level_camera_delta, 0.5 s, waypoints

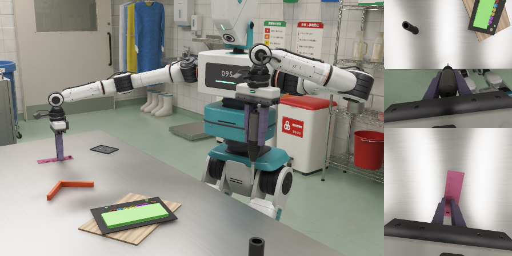R -577 623 1739, 2 100 -4, -46 4 89, 17. L 196 371 1209, 0 100 0, -71 0 70, 38. Base. Camera 1400, 0 27 96, 100 -1 0

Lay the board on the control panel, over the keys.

R505410495500485501492 L500498500500500500490 B500500500
